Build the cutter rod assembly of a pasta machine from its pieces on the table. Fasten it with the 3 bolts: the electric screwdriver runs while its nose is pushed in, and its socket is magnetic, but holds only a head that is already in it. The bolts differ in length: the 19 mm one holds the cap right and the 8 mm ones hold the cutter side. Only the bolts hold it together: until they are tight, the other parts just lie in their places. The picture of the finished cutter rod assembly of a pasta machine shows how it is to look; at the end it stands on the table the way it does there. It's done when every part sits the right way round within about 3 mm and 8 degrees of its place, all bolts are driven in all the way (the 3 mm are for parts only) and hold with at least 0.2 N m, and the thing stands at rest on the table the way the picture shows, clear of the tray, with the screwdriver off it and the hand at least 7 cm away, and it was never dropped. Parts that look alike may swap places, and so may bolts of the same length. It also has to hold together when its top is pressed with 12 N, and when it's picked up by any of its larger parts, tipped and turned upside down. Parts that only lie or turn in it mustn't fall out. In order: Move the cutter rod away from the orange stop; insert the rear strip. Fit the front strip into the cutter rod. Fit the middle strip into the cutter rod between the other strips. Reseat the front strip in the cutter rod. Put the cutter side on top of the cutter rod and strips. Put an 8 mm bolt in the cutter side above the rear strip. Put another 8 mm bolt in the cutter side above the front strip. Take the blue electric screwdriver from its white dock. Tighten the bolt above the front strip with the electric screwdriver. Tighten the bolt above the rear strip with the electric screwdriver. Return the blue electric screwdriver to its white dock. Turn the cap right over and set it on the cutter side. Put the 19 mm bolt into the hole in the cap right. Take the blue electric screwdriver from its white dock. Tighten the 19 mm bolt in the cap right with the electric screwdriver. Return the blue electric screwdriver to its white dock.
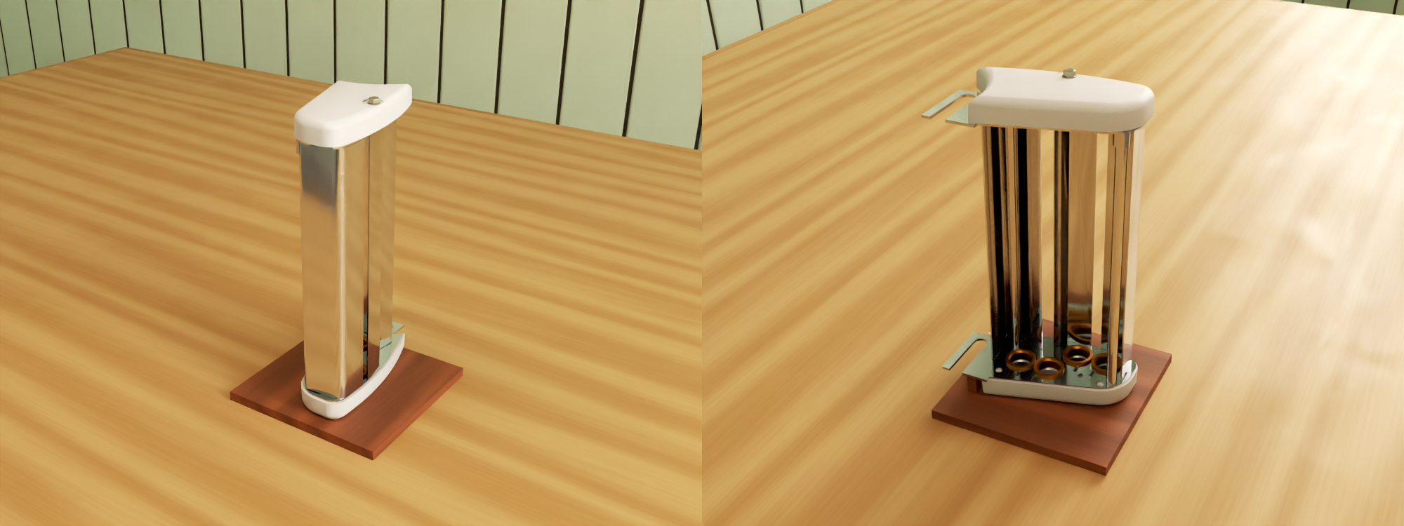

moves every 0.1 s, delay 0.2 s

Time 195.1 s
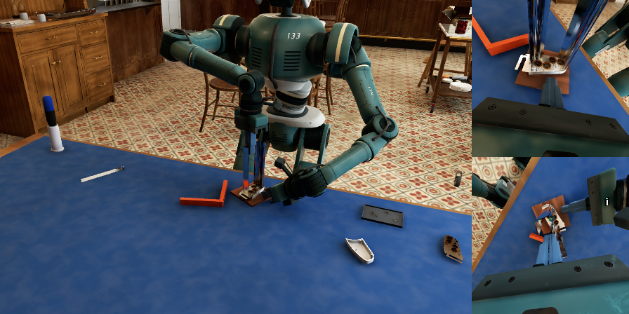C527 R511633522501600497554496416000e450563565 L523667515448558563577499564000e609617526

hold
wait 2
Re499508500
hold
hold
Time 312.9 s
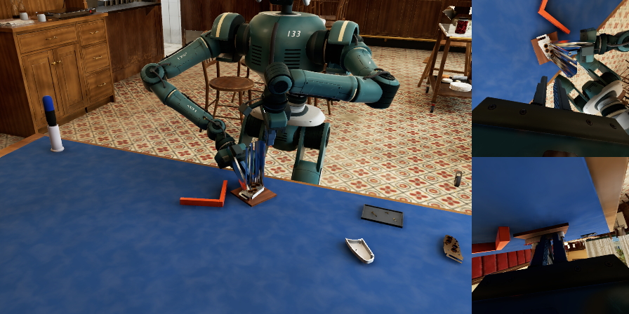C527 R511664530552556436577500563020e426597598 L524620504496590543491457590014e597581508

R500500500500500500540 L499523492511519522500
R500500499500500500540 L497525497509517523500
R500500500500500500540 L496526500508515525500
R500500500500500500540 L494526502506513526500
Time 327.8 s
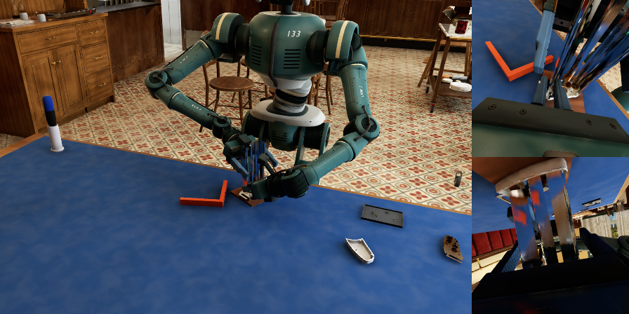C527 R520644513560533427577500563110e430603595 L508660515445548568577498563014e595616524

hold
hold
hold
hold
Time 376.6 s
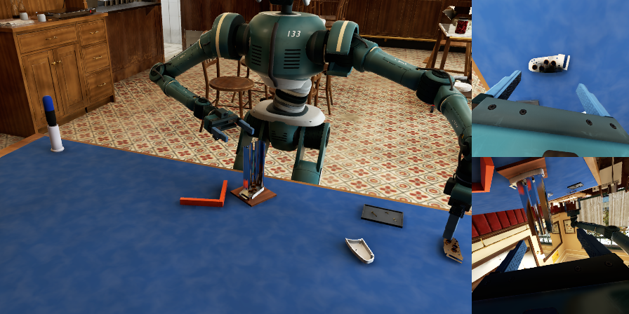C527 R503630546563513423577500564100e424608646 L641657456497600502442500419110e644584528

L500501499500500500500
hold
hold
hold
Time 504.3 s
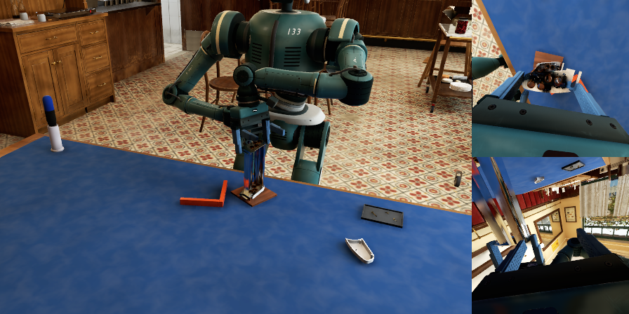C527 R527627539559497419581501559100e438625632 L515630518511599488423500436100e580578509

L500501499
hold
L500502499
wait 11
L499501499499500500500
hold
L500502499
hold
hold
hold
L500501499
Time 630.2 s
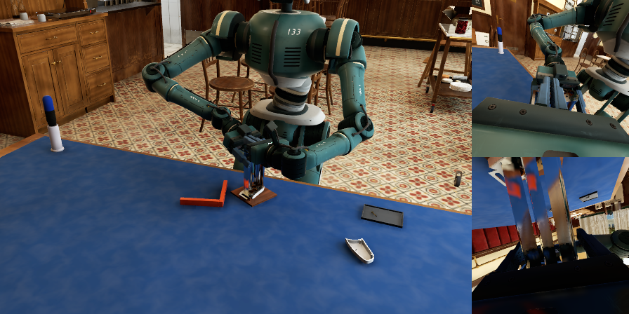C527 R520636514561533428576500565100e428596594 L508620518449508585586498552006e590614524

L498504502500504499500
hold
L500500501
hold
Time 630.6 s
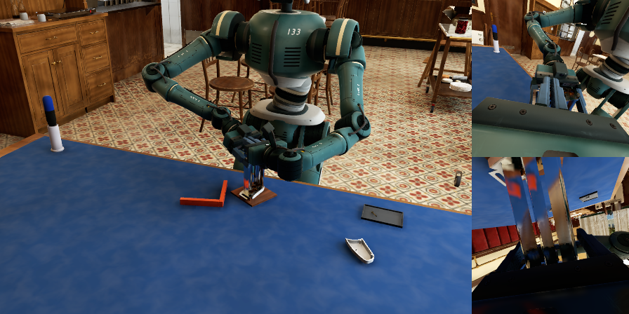C527 R520636514561533428576500565100e428596594 L508621519453508588588497548006e587613523

hold
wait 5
L500501500501500499500
hold
L500501500
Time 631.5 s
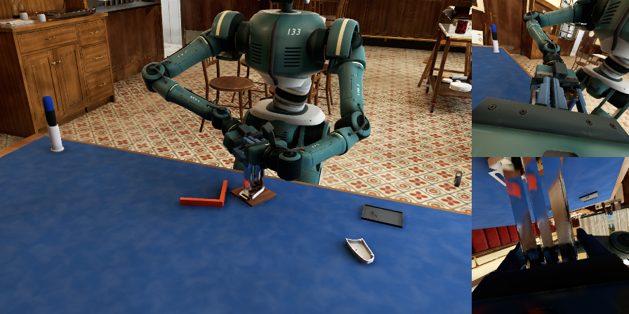C527 R520636514561533428576500565100e428596594 L508621519453508588588497548006e588613523

L500501500
hold
L500501500
L500501500
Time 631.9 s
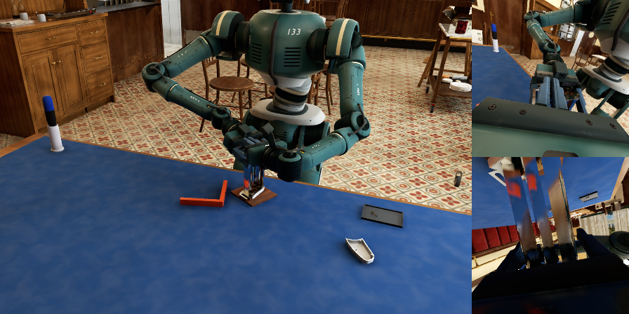C527 R520636514561533428576500565100e428596594 L508621519453508588588496548006e587613523

hold
L499502500
hold
L500501499
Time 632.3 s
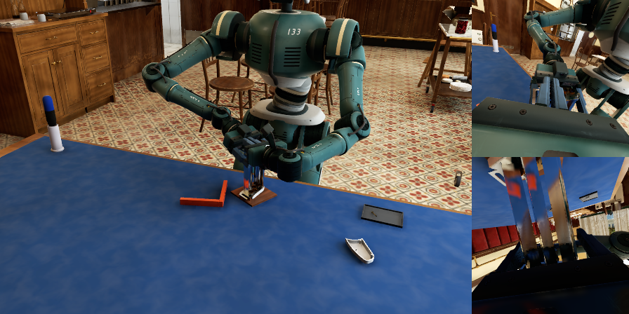C527 R520636514561533428576500565100e428596594 L508622519453508588588496548006e587613523

hold
L501500500
hold
L501501500
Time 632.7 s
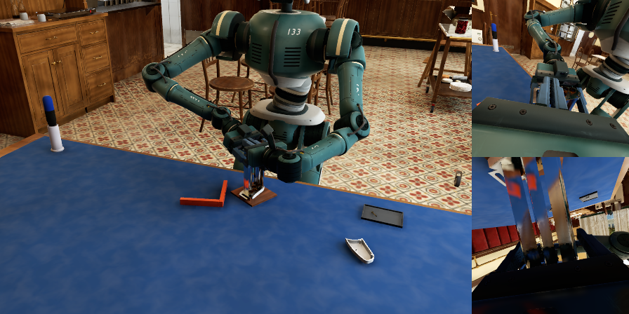C527 R520636514561533428576500565100e428596594 L508622519453508588588496548006e587613523

L500501500
L500501501
L499501501
hold
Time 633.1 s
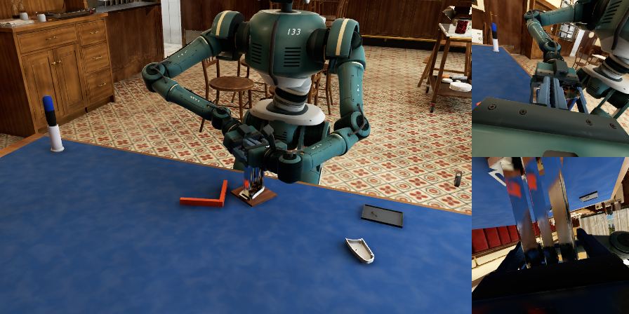C527 R520636514561533428576500565100e428596594 L508622519453508588588496548006e587613524

L500501500
hold
hold
L500502500
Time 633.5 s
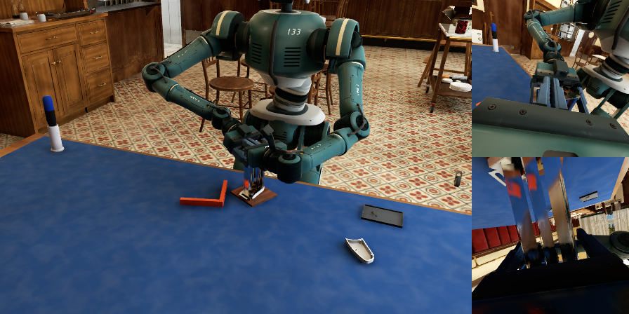C527 R520636514561532428576500565100e428596594 L508622519453508588588497548006e587613524

hold
hold
hold
hold
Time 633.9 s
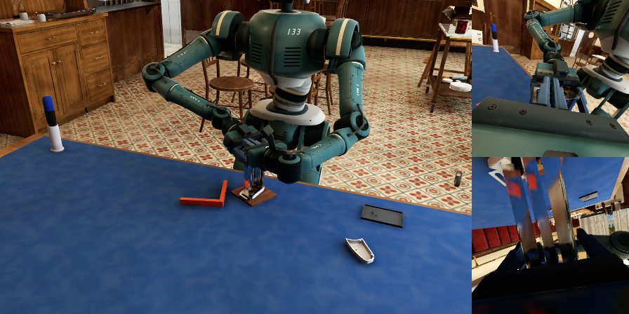C527 R520636514561532428576500565100e428596594 L508622519453508588588497548006e587614524

hold
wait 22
L500501500
L500500499
hold
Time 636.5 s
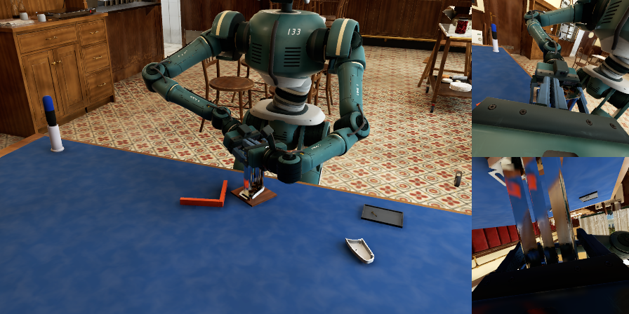C527 R520636514561533428576500565100e428596594 L508622519453508588588497548006e587614524

hold
L501500499
L501500498499499500500
hold
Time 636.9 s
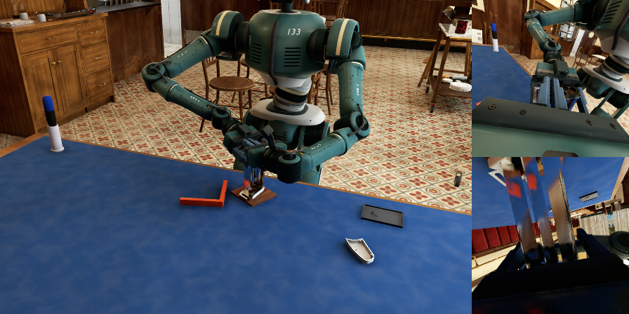C527 R520636514561533428576500565100e428596594 L508622519453508588588496548006e587613523

hold
hold
hold
hold
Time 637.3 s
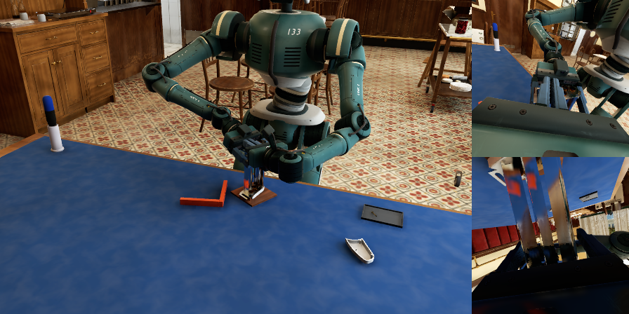C527 R520636514561532428576500565100e428596594 L508622518452509587587497549006e588613523

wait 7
L500500500500501501500
L499501500
hold
L500501500
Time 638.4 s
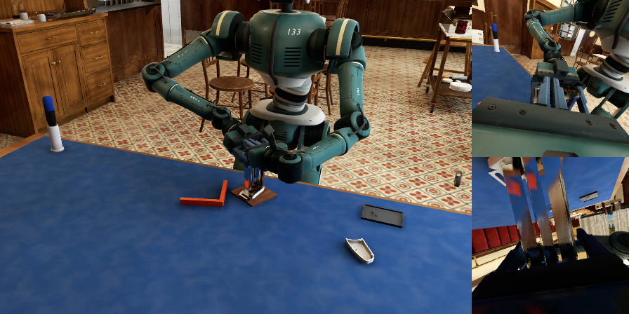C527 R520636514561533428576500565100e428596594 L508622519453508588588498548006e587613523

hold
hold
hold
hold
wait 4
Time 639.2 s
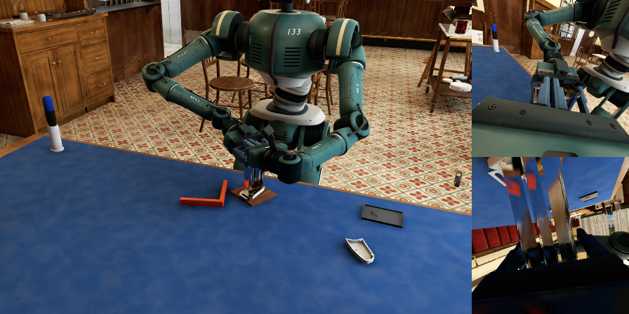C527 R520636514561533428576500565100e428596594 L508623519453508588588497548006e587613523

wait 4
L499501501
L499501501500500499500
hold
hold
L499501500
hold
hold
L500500500
hold
hold
L500501500
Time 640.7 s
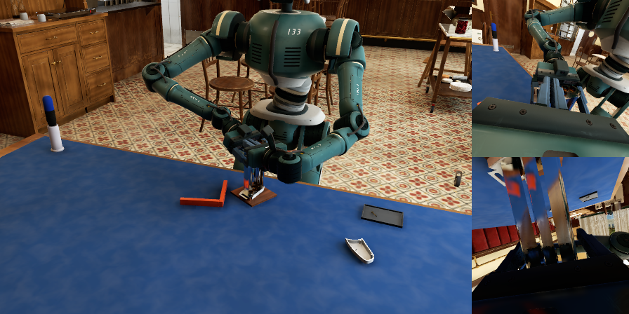C527 R520636514561533428576500565100e428596594 L508623518453509588588497548006e587613523

hold
L500500500
L500500501
L500501501
hold
L499501501
hold
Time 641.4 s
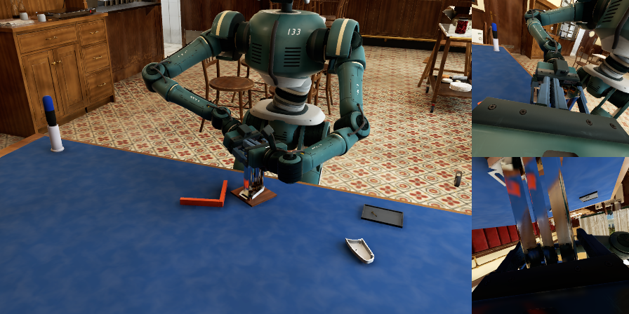C527 R520636514561533428576500565100e428596594 L508623519453508588588497548006e587613523

hold
L500501500
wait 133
R498499502 L500500500500500500514
R493496508 L500500500500500500506
R488493514
R485492519
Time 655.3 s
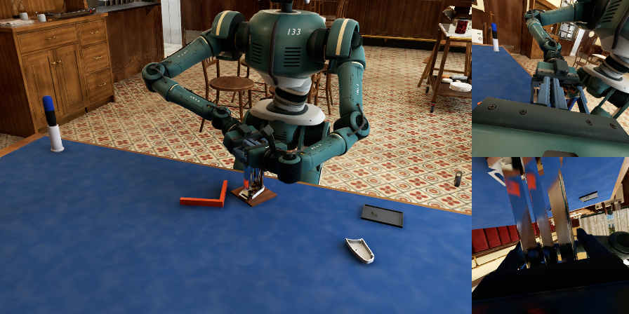C527 R520636515561533428576500565100e427595595 L508623519453508588588497548012e587613523

R484491521 L500499500
R483490522 L500498500
R479489523501502499500 L500497500
R470489525505506497500 L500496500
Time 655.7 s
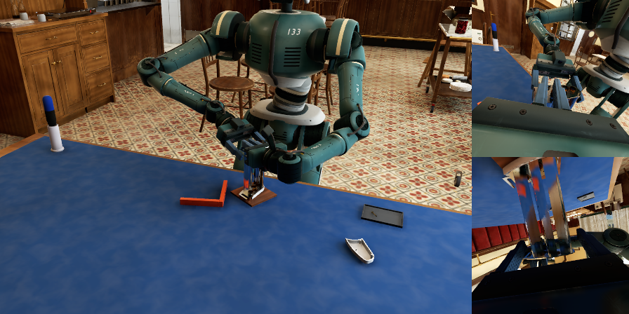C527 R513632523561533428576500564100e421591605 L508622519453508588588497548012e587613523

R461491524509512493500 L500495500
R455495520512518489500 L500494500
R453499517514522486497 L501493497
R453500514514524485500 L505491489500499499500
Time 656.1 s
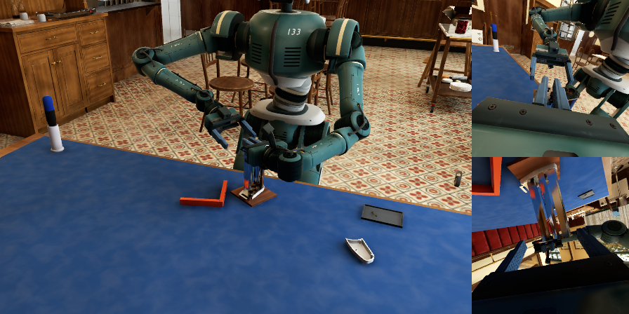C527 R499628533554535423584489554100e414585622 L508621519453508588588497548012e587613523

R455500511512525484500 L512493482497498498540
R459500510511525484497 L520498477492495496540
R461501510510525484500 L526506477489492494540
R463501511509526483497 L528517486488492493540
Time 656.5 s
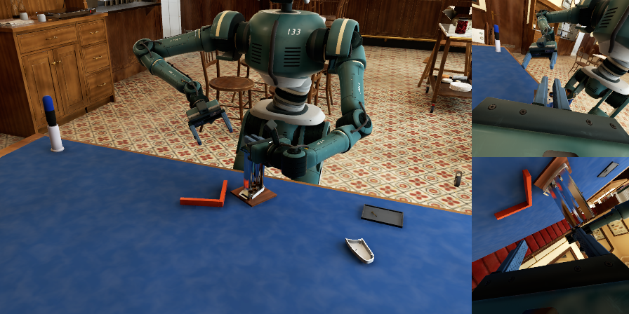C527 R479628539533541415591461517094e413581639 L511618513451512586587497550016e591609520

R463501511508526483500 L527523494488493493540
R464500510506526483497 L522521498491495495540
R465500509505526484500 L513517502495497497540
R466500510504527483497 L499514510498499498540
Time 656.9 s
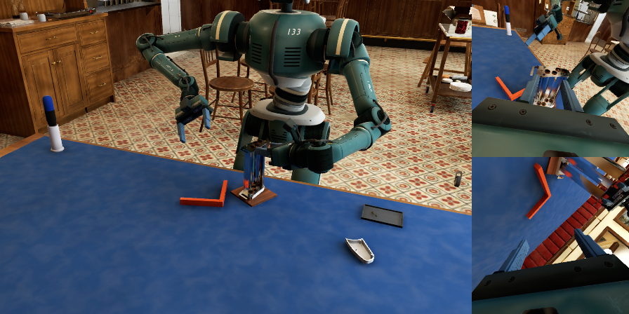C527 R462629544511547413577440477088e414578648 L523625508444532576580498560052e606609522

R468500510502527483500 L487511519499500500535
R468500510501527484497 L481511524500500500500
R468500510500527484500 L480512525
R468500510499528484497 L481512525
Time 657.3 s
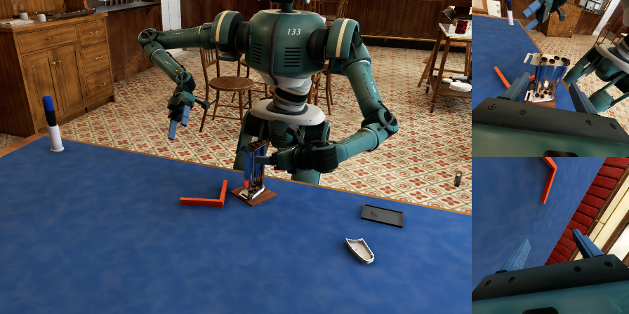C527 R448629549489552415544426449082e414575653 L521631513443536574579498561088e607613525

R469501511498528484500 L484511523
R469500511497528485497 L486508519
R469500511496528485500 L490506514
R470500510494528486497 L495503506
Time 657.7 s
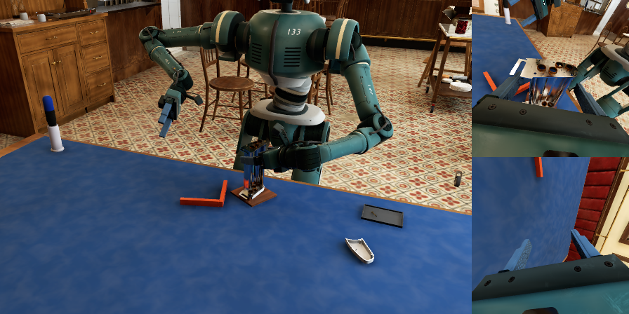C527 R435629553468555423501419441076e415573655 L513636523443535574579498561100e605617528

R471500511493528486500
R471500511493528487497
R471500511492528488500 L500500500
R471500510491528488497
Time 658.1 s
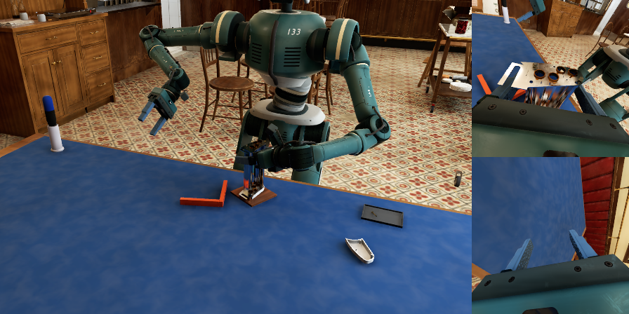C527 R423629558451558435461419457070e415573656 L511637526443535574579498561100e605618528

R471500511490528489500
R471499512489529490497
R472499512489529491500
R471499512488529491497
